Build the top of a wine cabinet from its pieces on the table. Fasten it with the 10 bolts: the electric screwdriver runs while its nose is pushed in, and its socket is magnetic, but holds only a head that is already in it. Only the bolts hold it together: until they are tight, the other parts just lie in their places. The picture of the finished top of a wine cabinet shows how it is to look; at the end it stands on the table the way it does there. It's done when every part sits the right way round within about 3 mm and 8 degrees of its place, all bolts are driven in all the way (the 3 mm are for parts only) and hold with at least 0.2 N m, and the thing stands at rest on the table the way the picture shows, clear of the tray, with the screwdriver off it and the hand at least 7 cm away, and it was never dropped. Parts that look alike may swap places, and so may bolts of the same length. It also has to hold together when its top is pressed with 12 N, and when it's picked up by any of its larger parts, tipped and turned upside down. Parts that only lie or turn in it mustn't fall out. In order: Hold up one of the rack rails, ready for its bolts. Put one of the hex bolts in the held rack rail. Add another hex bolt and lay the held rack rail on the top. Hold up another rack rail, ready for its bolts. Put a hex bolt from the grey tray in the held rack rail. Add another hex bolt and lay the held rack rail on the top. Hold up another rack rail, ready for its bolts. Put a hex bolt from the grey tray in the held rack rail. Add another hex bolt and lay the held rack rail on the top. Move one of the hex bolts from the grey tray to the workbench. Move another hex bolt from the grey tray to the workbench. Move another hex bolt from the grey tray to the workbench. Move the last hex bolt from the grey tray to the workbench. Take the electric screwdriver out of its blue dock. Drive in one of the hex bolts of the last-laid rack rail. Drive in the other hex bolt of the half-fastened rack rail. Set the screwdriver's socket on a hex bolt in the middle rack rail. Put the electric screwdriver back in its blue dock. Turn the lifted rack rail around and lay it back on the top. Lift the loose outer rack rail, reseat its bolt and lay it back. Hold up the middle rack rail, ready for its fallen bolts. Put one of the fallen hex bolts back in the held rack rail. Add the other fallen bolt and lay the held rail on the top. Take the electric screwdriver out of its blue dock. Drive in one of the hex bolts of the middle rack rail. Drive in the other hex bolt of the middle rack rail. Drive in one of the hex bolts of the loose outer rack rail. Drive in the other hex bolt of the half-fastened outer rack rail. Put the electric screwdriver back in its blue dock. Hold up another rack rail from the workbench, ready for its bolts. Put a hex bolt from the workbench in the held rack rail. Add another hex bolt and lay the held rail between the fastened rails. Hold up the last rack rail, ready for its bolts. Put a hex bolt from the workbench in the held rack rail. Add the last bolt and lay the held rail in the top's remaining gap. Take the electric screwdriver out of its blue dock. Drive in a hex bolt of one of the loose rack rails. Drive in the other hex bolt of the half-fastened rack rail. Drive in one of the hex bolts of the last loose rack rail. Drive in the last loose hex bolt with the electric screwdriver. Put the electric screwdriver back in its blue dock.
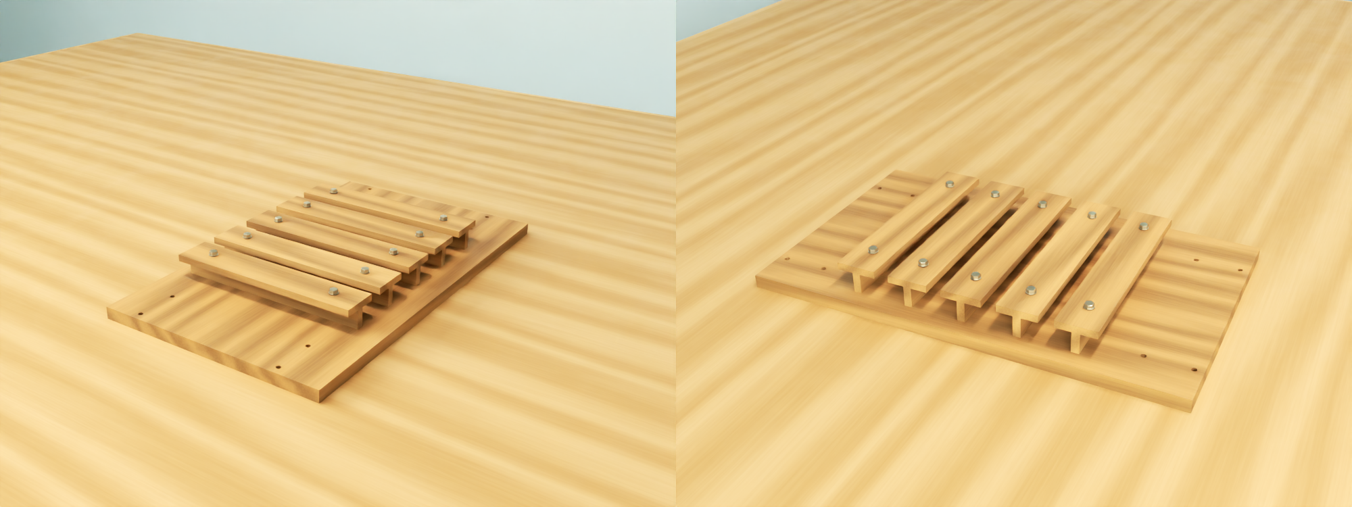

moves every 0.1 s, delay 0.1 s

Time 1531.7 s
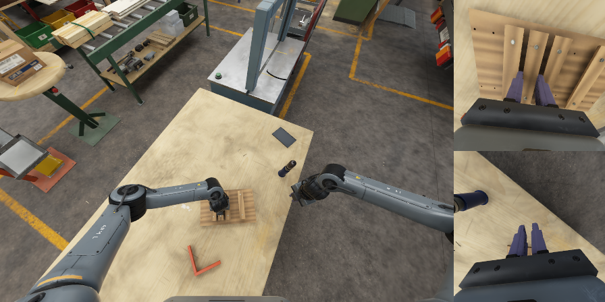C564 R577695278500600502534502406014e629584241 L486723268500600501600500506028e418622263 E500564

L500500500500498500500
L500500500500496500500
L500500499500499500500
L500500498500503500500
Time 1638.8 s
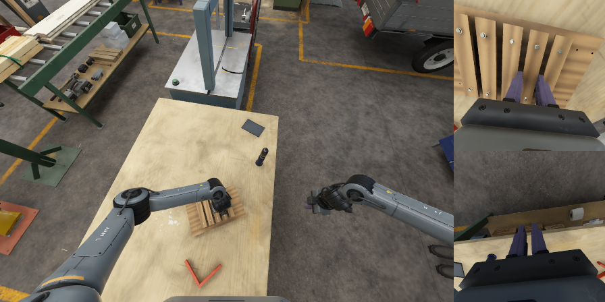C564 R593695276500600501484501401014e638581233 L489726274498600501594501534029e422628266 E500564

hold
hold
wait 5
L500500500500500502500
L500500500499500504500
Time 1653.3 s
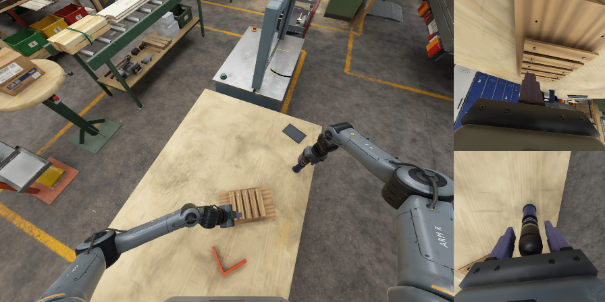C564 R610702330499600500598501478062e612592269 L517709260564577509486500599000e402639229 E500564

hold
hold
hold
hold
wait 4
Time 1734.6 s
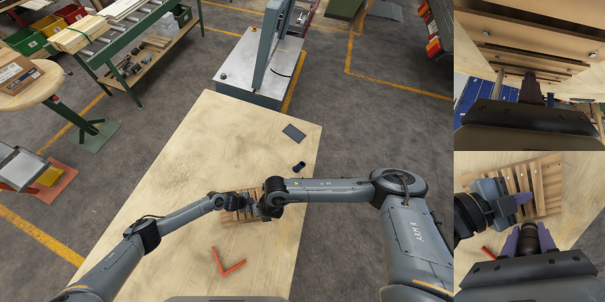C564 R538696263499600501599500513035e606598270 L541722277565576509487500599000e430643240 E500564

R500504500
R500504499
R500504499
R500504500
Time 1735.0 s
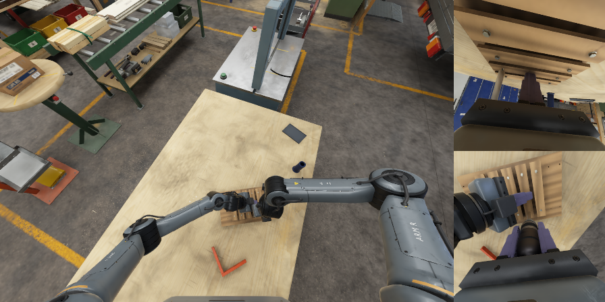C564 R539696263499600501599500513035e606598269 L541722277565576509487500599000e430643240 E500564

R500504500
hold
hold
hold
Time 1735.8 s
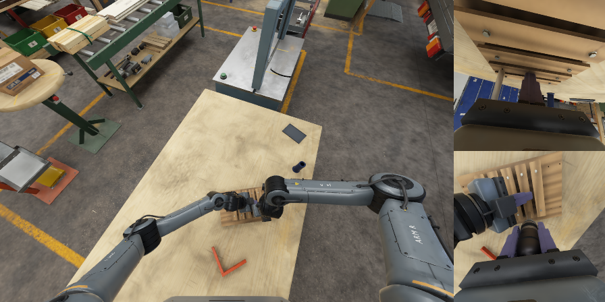C564 R539697263499600501599501513035e607601267 L541722277565576509487500599000e430643240 E500564

hold
hold
hold
R500505500
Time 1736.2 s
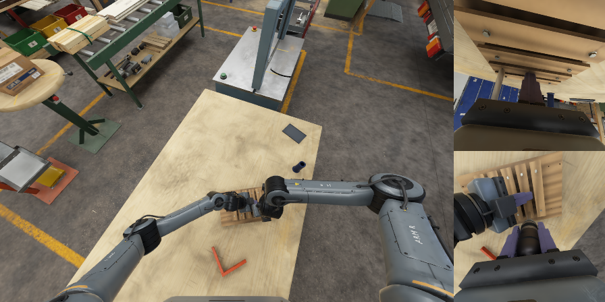C564 R539697263499600501599501513035e607602267 L541722277565576509487500599000e430643240 E500564

hold
hold
R500505499
hold
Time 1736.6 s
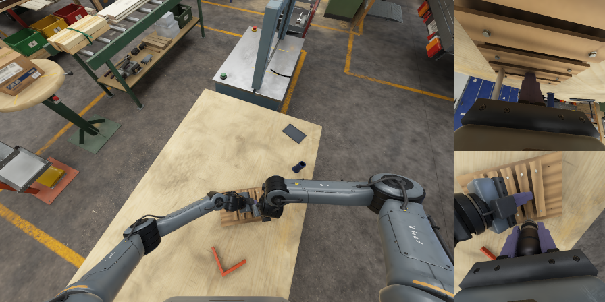C564 R539697263499600500599501513035e607602267 L541722277565576509487500599000e430643240 E500564

hold
hold
hold
hold
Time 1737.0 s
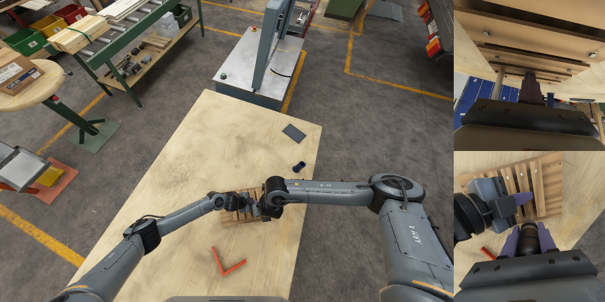C564 R539697263499600500599501513035e607602267 L541722277565576509487500599000e430643240 E500564

R500505499
hold
hold
hold
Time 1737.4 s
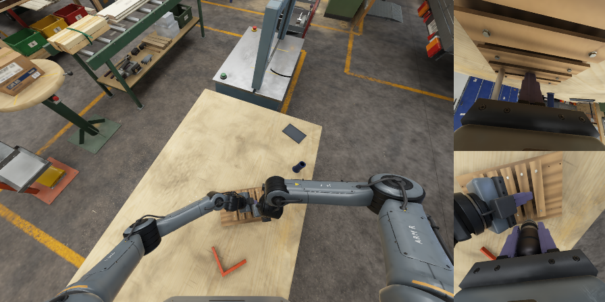C564 R539698263499600501599501513035e607602267 L541722277565576509487500599000e430643240 E500564

R500505500
hold
hold
hold
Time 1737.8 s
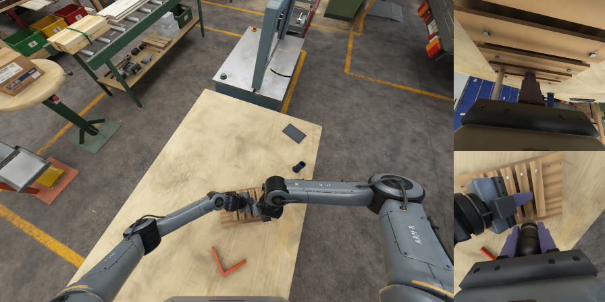C564 R539698263499600500599501513035e607602267 L541722277565576509487500599000e430643240 E500564

hold
hold
R499505499
hold
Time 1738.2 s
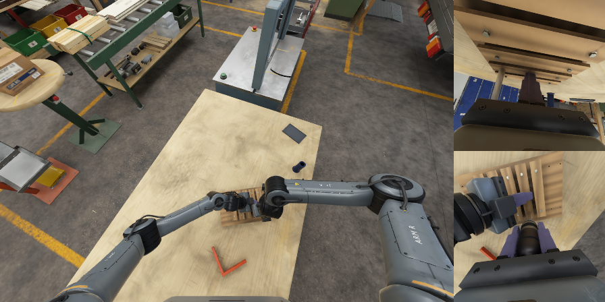C564 R539698263499600500599501513035e607602267 L541722277565576509487500599000e430643240 E500564

hold
hold
hold
hold
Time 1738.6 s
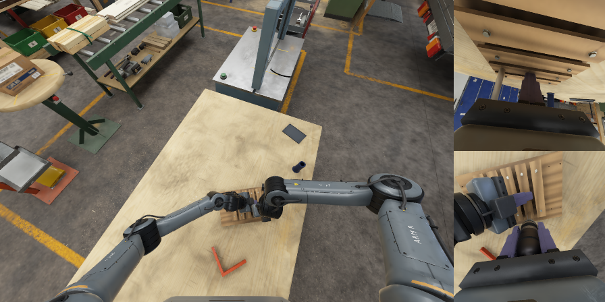C564 R538698263500600501599500513035e607602267 L541722277565576509487500599000e430643240 E500564

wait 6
R500504500
R500503500
R500501500
R500498499
R500494500
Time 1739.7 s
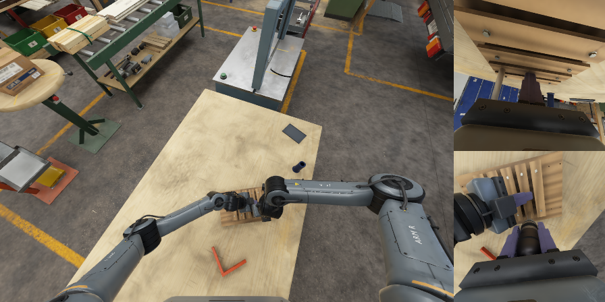C564 R539697263499600500599501513035e608601267 L541722277565576509487500599000e430643240 E500564

R501490500e500488506
R503485501e501479510 L497506498
R507483501e505475508 L498505498
R512483501e510476503 L498503499
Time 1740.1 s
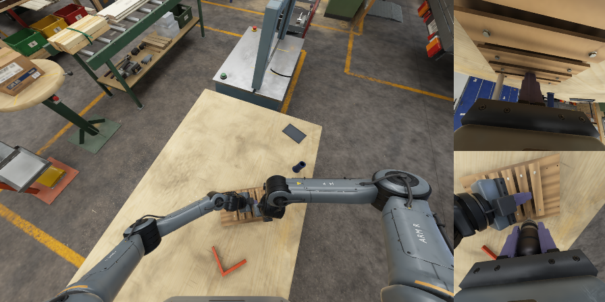C564 R540692263499600501599501513035e608594270 L541722277565576509487500599000e431643240 E500564

R517483501 L499500499
R521483503 L498494500499500501534
R524484507500501500500 L495486500
R526485514500503500500 L491479501
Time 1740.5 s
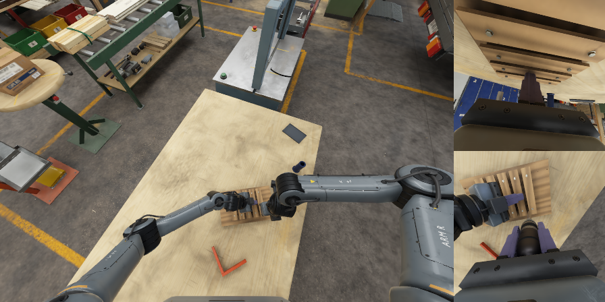C564 R548685265499600501599501513035e617586266 L540720277564577508487500599000e429643240 E500564

R528486521499505500500 L484474499
R530487528500506500500 L479472497
R531488533500507500500 L476472497
R531488535500508500500 L479475497
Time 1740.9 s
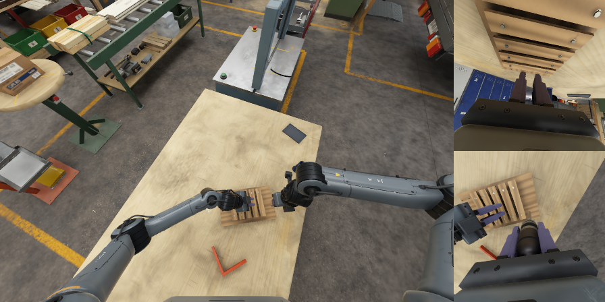C564 R561679275499600501600501505035e627580258 L532708276563577509486500599032e417641239 E500564

R532487535500509500500e511485489 L484482498
R533487534500509500500 L491489499
R533487535500508500500 L497495500
R533487536500508500500 L499499500
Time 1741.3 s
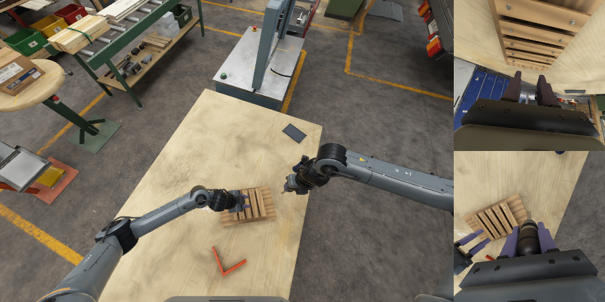C564 R575674290499600500600501491035e631574253 L527701275564577509486500599034e412639239 E500564

R532488536501508499500 L500500500
R532492535501507499500
R532497535500505500500
R533502536500503500500
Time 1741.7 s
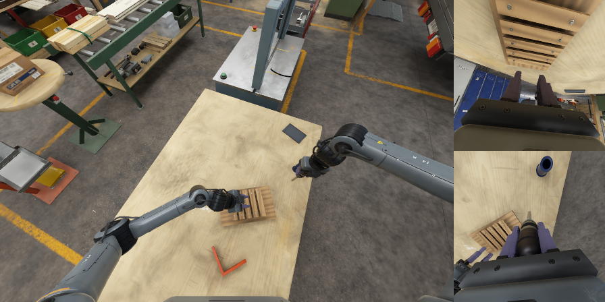C564 R589670306499600500598501480035e631573254 L526700275564577508486500599034e412639239 E500564

R532507536
R531509535e487501517
R529509532
R525507529
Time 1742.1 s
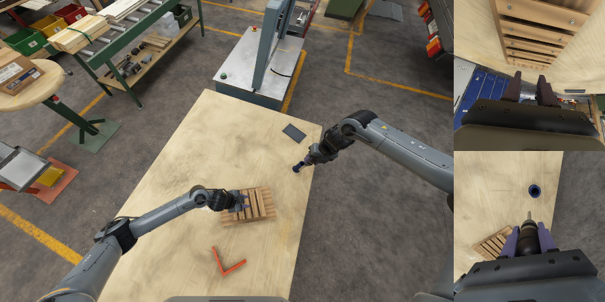C564 R603673322499600500598501479035e625573261 L526700275564577508486500599034e412639239 E500564

R519506520
R511504512
R505502505
hold
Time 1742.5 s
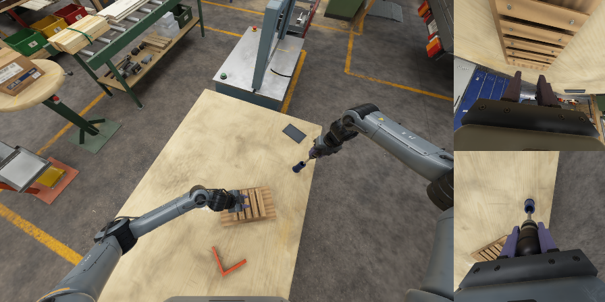C564 R610676330499600500598501479035e621575265 L526701275564577508486500599034e412639239 E500564

hold
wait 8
R500500501
R500503501
R500508501
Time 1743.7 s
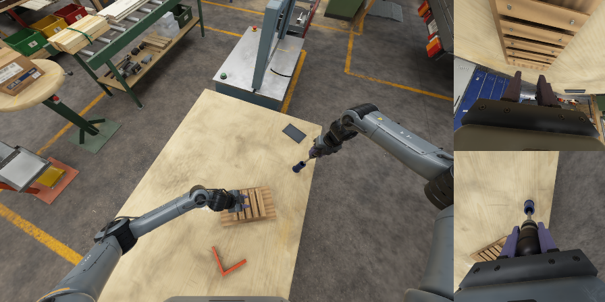C564 R610676330499600500598501479035e621575265 L526701275564577508486500599034e412639239 E500564

R500517501
R500526501
R500533500
R500535500
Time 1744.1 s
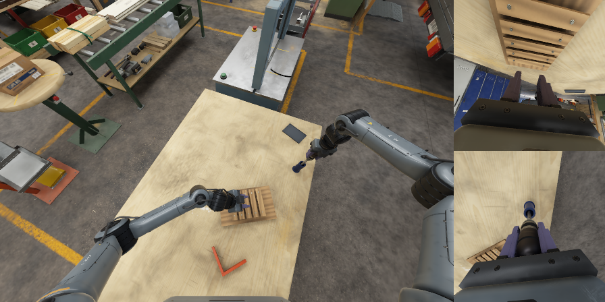C564 R610688330499600500598501479035e617581267 L526701275564577508486500599034e412639239 E500564

R499532500
R500526501
R501519501
R501514500
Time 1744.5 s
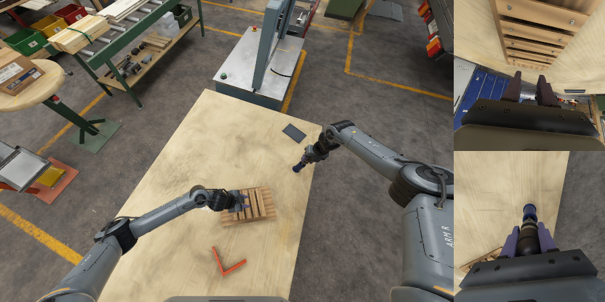C564 R610700330499600500598501479035e612589269 L526701275564577508486500599034e412639239 E500564

R501509500
R500505501
hold
hold
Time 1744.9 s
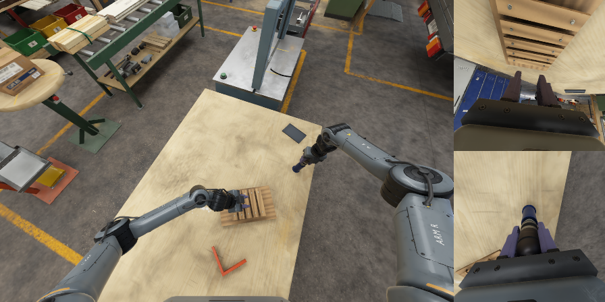C564 R610703330499600500598501479035e611590270 L526701275564577508486500599034e412639239 E500564

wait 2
R499500501500500501525
hold
R499500501501500500500
hold
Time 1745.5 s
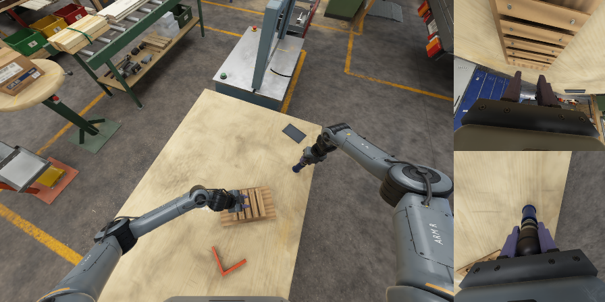C564 R610703330499600499598501479038e611591270 L526701275564577508486500599034e412639239 E500564

R500501500
hold
R500499500 L500499500
R500496500 L500496500
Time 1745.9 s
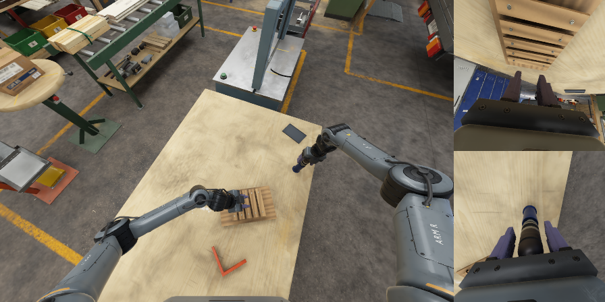C564 R610703330499600500598501479060e611591269 L526701275564577508487500599034e412639239 E500564

R500491500 L500492500
R500484500 L500485500
R500477500 L500479500
R500471501 L500479501
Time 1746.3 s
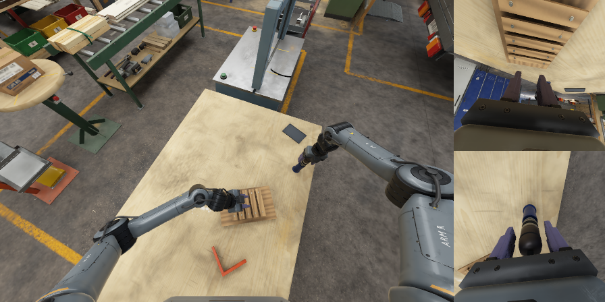C564 R610698330499600500598501479060e615586268 L526696275564577508486500599034e411639240 E500564

R500469501 L500483501
R500469500 L500490501
R500473500e507482498 L501496500
R500480500 L501499499
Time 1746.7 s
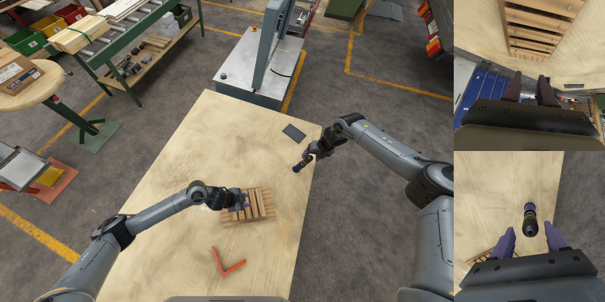C564 R610684331499600501598501479060e619579266 L526689276564577509486500599034e411638241 E500564

R501487500
R500494499
hold
R500500500
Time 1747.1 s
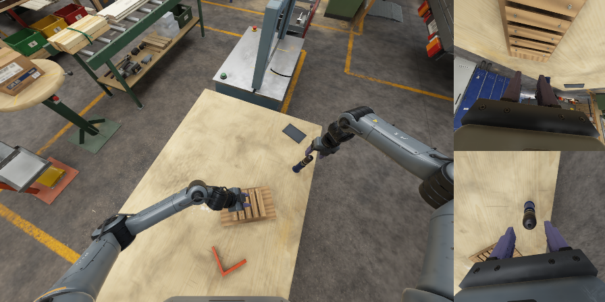C564 R610679330499600500598501479060e620576266 L526689275564577508486500599034e411638241 E500564

hold
hold
hold
hold
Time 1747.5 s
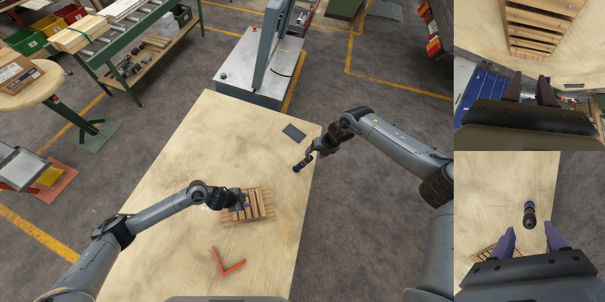C564 R610679331499600500598501479060e620576266 L526689275564577508486500599034e411638241 E500564

hold
hold
hold
hold
